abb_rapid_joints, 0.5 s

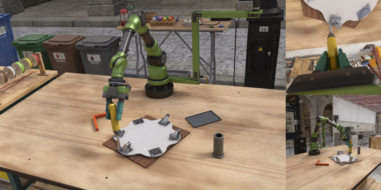R joints 7 29 13 88 -18 34 -7, 584 34 186, 56 6 -82, -11 99 0, 34. Camera 1436 589 783, -80 -39 -45, -39 92 -10
MoveAbsJ [7.0,28.6,13.3,87.9,-17.7,34.4,-6.6], vmax, fine, tool0;
g_MoveTo 33.9;

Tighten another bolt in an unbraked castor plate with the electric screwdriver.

MoveAbsJ [9.0,22.6,14.8,92.8,-16.0,35.7,-8.8], vmax, fine, tool0;
g_MoveTo 0.3;
